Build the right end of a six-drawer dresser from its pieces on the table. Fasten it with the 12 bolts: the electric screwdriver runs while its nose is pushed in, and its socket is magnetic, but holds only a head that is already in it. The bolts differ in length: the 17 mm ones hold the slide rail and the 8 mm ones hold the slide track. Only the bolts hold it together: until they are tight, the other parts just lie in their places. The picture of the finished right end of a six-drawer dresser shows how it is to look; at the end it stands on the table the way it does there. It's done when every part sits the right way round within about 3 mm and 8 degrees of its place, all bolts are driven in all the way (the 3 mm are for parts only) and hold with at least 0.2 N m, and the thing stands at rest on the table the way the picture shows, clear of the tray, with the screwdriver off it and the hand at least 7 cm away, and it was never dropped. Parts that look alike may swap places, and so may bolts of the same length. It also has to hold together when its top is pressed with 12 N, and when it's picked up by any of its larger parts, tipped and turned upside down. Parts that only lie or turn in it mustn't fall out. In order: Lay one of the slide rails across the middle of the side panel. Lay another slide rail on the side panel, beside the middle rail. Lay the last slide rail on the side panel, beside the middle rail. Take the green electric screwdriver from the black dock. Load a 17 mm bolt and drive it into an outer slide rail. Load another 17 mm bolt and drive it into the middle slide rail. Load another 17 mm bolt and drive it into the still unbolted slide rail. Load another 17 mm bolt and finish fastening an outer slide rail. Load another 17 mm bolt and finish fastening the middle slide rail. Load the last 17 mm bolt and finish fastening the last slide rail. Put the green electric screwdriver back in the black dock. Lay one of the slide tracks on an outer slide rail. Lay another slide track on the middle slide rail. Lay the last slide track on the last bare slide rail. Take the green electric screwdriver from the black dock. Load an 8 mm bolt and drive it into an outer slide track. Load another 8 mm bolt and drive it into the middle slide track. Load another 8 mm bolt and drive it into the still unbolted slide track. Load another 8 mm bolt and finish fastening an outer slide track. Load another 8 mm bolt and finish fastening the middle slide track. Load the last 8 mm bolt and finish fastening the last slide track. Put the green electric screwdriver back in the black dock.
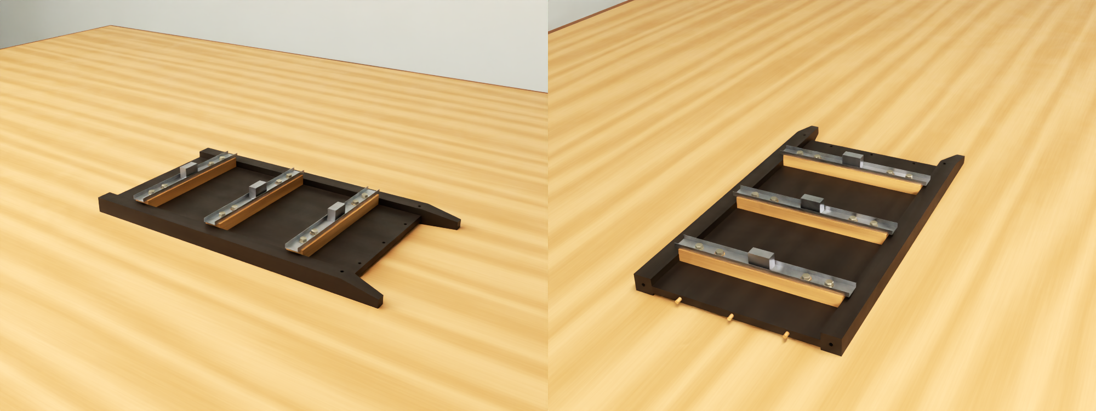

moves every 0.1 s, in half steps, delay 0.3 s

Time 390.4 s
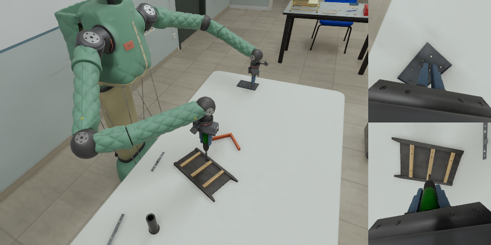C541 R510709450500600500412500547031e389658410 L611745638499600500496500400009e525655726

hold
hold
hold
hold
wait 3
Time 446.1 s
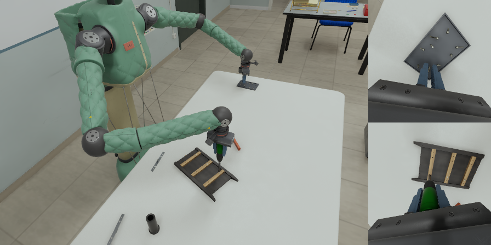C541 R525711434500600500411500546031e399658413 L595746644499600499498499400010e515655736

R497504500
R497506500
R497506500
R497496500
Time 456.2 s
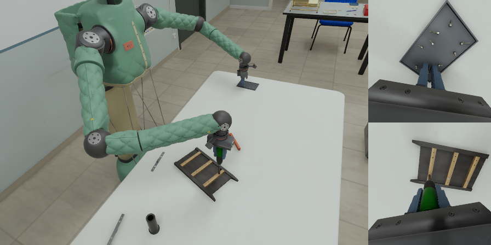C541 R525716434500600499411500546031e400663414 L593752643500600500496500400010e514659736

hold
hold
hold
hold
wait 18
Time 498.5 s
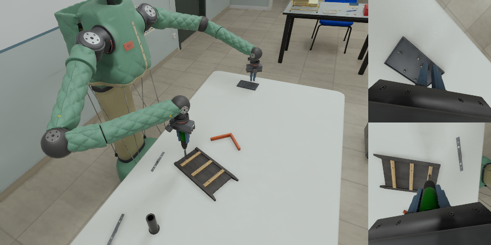C541 R483709455500600500412500547031e366651406 L613746647499600499600501498011e521658729

R497506500
R497506500
R497506500
R497506500
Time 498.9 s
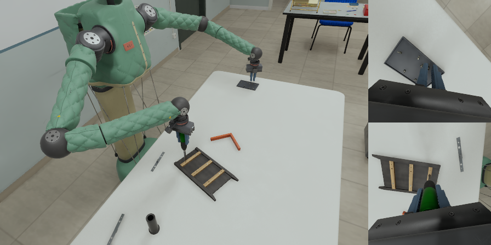C541 R483711455500600500412500547031e365651407 L613746647499600499600501498011e521658729

R497506500
R497506500
R497504500
R497496500
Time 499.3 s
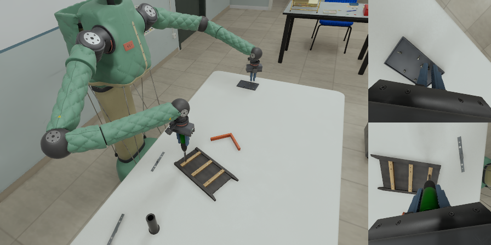C541 R483713455500600500412500547031e365652407 L613746647499600499600501498011e521658729

hold
hold
hold
hold
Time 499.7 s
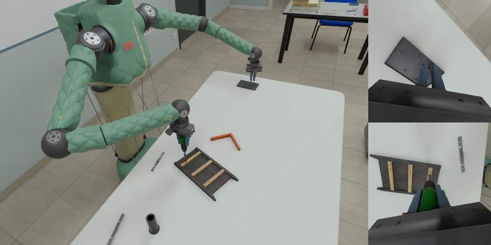C541 R483713455500600500412500547031e365652407 L613746648499600499600501498011e521658729

hold
hold
hold
hold
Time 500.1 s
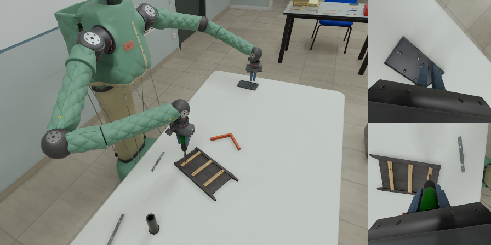C541 R483713455500600500412500547031e365652407 L613746647499600499600501498011e521658729

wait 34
R497500500
R497504500
R497508500
hold
hold
R499506498
hold
R497504500
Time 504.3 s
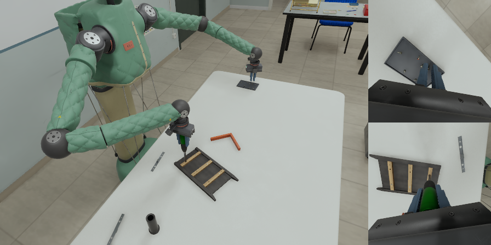C541 R483714455500600500412500547031e365652407 L613746648499600499600501498011e521658729

hold
hold
Re503524508
R497504500
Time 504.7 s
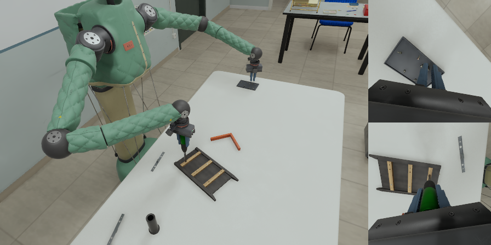C541 R483714455500600500412500547031e366653407 L613746647499600499600501498011e521658729

R497506500
hold
L498500494
R497506500 L497502490500498500500
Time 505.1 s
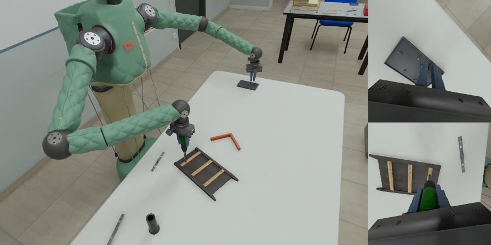C541 R483714455500600500412500547031e365655408 L613746647499600499600501498011e521658729

L497506482
L497510480500498500500
L497512480500498500500
L497510485
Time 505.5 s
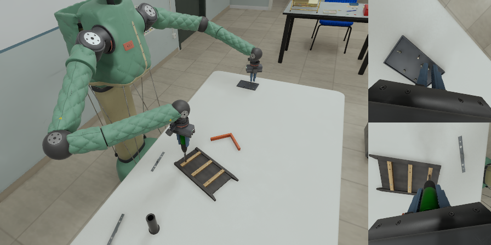C541 R483714455500600500412500547031e365655408 L613746647499600499600501498011e521658728

L496510491500498497500
R497506500 L496508495
L498506497
L499502498
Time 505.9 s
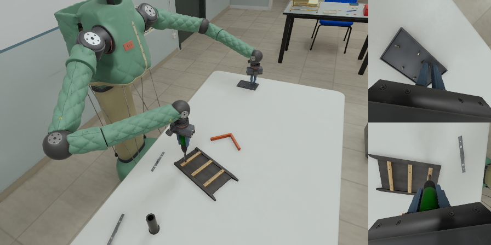C541 R483715455500600500412500547031e365655408 L613749643499600499600501500011e522661726

hold
L497496500500500500496
L497496500
R497506500
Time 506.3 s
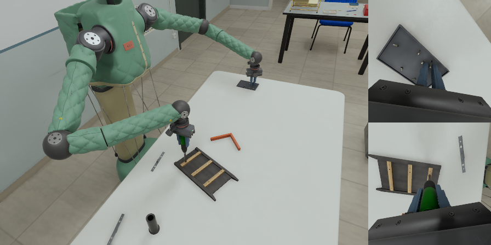C541 R483715455500600500412500547031e365655408 L612752642500600499600500500011e522662725

hold
hold
L499492498500500500497
L499486498500502500500
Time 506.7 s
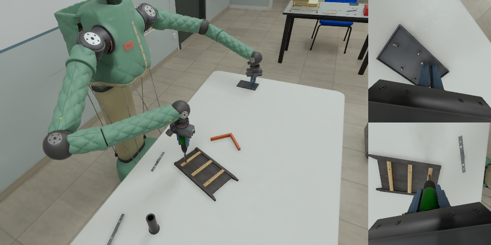C541 R483715455500600500412500547031e365655408 L612752642500600499600500500006e522662725

R496506498 L497482500500510500500
L496484498500518500507
L495488496500522500500
L495492496500526500500
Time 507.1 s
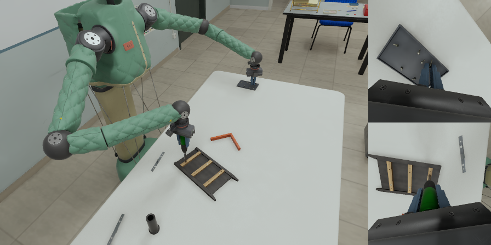C541 R483715455500600500412500547031e365655408 L613751642500600499600500500006e522662725

L495496496500530500500
R497506500 L496496495500532500500
L495496494500532500500
L495496496500530500500
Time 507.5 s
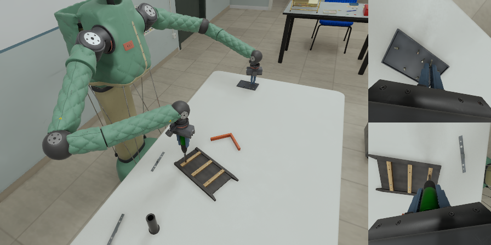C541 R483715455500600500412500547031e365655408 L612749642500600499599500485006e522661726

L495500496500530500500
L495500496500526500500
R497506500 L498504497500516500500
L499508498500508500500
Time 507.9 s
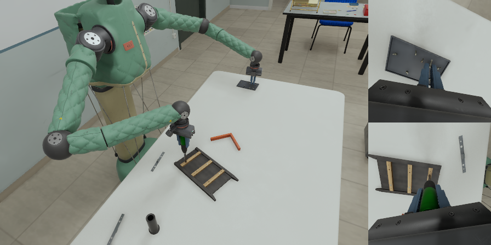C541 R483716455500600500412500547031e365655408 L612749641500600499593500463006e523661725

L497508500
L496504498
hold
L497498500500500500514
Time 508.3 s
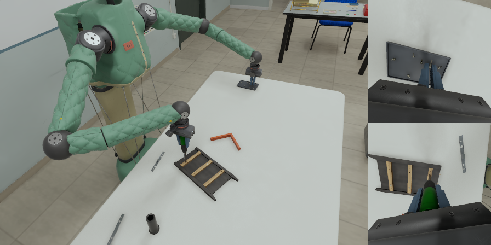C541 R483716455500600500412500547031e365655408 L611751641499600499587500451006e523661725

R497506500 L497496500500500500505
hold
hold
hold
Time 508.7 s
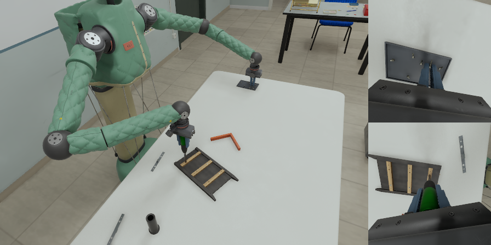C541 R483716455500600500412500547031e365655408 L611752640499600499587500450006e523662725

hold
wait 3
Le443644463
hold
hold
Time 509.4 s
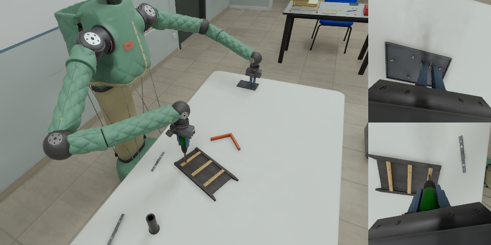C541 R483716455500600500412500547031e365655408 L611752640499600499587500450011e523662725

R496506498 L496500515502498499500
L499496506
L497490500
L499484498500500500503
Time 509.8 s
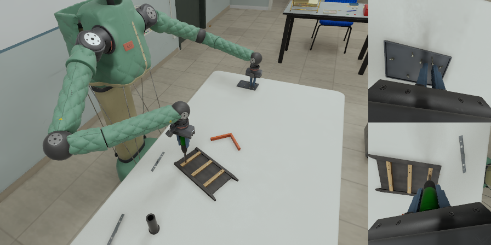C541 R483716455500600500412500547031e365656408 L611751640499600499587500450011e516678721

L501478502
L505474506
L510474517500500500495
L515480524
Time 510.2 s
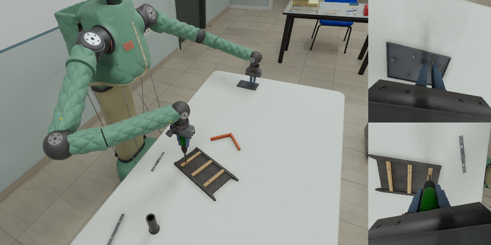C541 R483716455500600500412500547031e365656408 L611750640500600499587500450011e515678722

L512486523
L506490515
L502492506
hold
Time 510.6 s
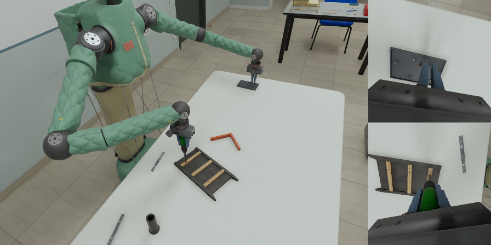C541 R483716455500600500412500547031e365656408 L614746644499600499587500450009e516676723

hold
hold
hold
hold
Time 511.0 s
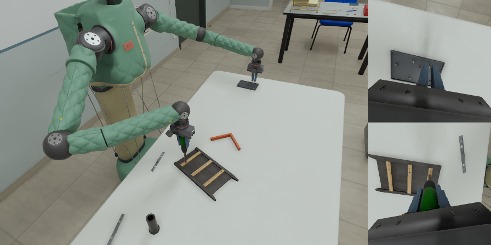C541 R483716455500600500412500547031e365656408 L615745645499600499587500450009e516676723

hold
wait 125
R497500500 L495496504500490500506
R496494498 L494496509502472499500
R493490498502500496500 L494496512502460499500
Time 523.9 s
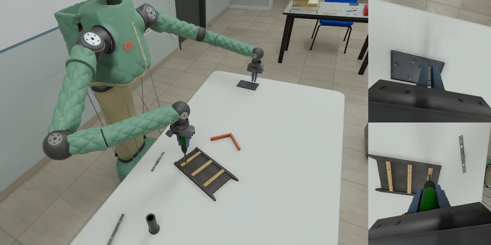C541 R483716455500600500412500547031e365656408 L615745645499600499587500450009e516676723

R488494494505500494500 L494498512500456500500
R482496489510500487500 L494498509500466500497
R474498482514500482500 L496496505500482500500
R469500478517500480500 L496496501
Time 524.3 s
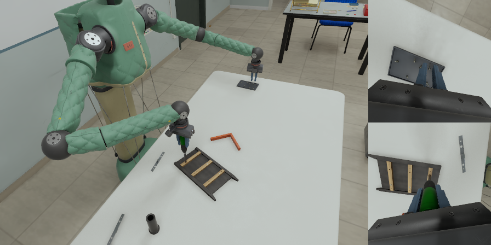C541 R482715455502600501412501547031e364655408 L614746647500600500595500469015e514676724

R471502477517500480500
R473504477516500481500
R476504478515500484500
R479504481510500487500
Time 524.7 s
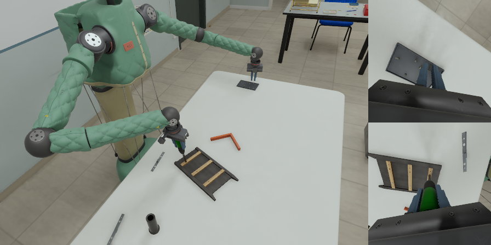C541 R478715452516598513412508547031e351650407 L614745648500600499598500480012e513677725

R486502488506502491500
R492488493
R495466496
R498448501
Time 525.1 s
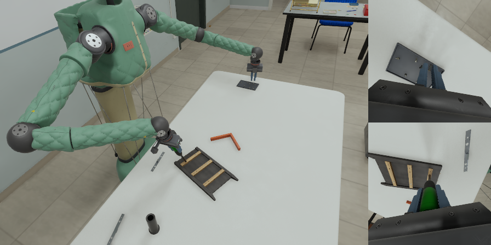C541 R474717448527593523413513548031e338643408 L614745648500600499598500480012e513677725

R500442503
R501454502
R500474500
hold
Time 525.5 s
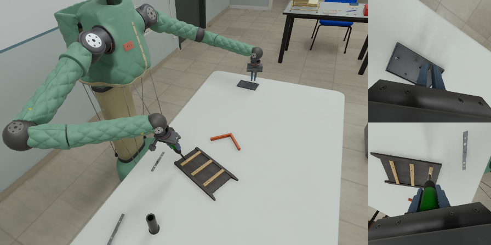C541 R473710447528593522414514549031e336640408 L614745648499600499598500480012e514677724

hold
R497496500
hold
hold
hold
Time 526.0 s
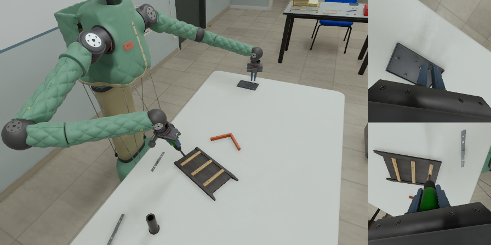C541 R474706447527593523414513549031e336639408 L614745648499600499598500480012e514677725

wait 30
L499498498500500497500
L500504493498500491500
L499512488497500485500
L498514487497502482500
L498512487498502484500
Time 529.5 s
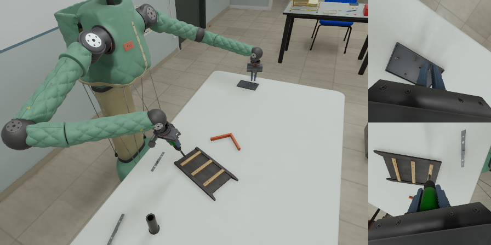C541 R474706447527593523414513549031e335638408 L614746648501600499598499480012e513677725

L498510491497502490500
L500508497
L500506500
L498508501
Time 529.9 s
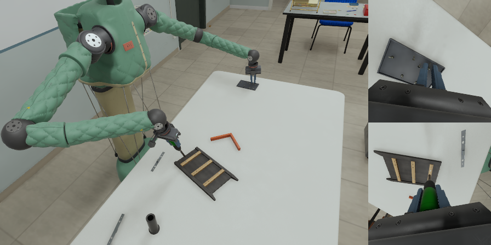C541 R474706447528593523414513549031e335638408 L614749645512599498597488479012e511678726

hold
L498498501500500500496
hold
L498498501
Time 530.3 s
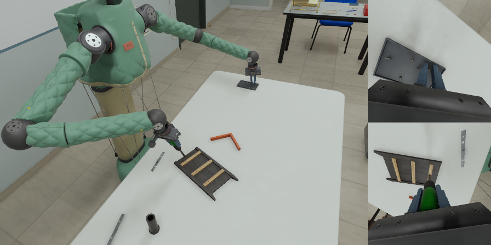C541 R474706447527593523414513549031e335639408 L614751644513599497597487479012e510679726

L498498501500500500497
hold
hold
L497498500500500500508
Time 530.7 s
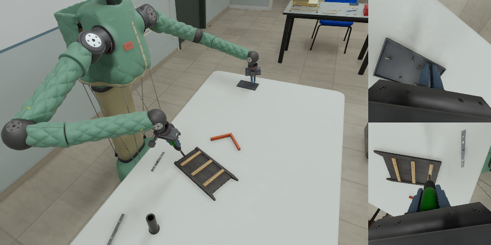C541 R474706447528593523414513549031e335638408 L614751644512599497597487479006e510679726

L495496496502500506500
L492496493502500513500
L493496490503500518500
L491498492505500516514
L494498495503500510505
hold
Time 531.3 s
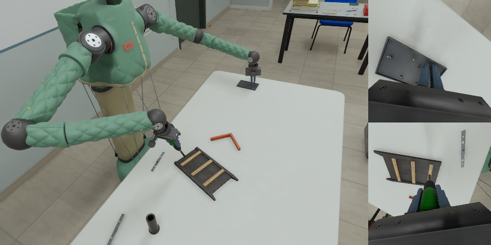C541 R474706447528593523414513549031e335639408 L614751644508600498597492479006e511680724

hold
hold
hold
L498498501
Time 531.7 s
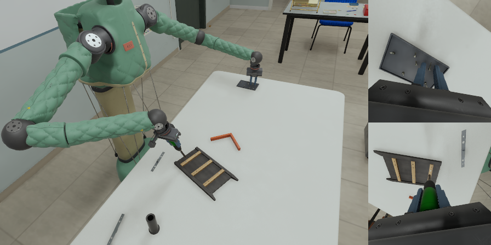C541 R474706447527593523414513549031e335638408 L613751642500600499598500479020e514681721

hold
hold
L499500506
L499500508
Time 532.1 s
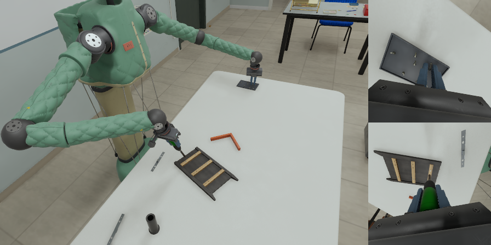C541 R474706447528593523414513549031e335638408 L613751642500600499598500479011e514681721

L500500510
L500500507
hold
hold
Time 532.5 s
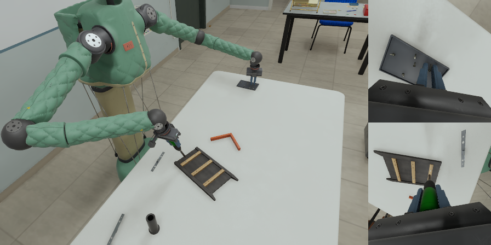C541 R474706447528593523414513549031e335638408 L613751643500600499598500479011e514681721

hold
hold
Le456616433
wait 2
L501500502500500500500
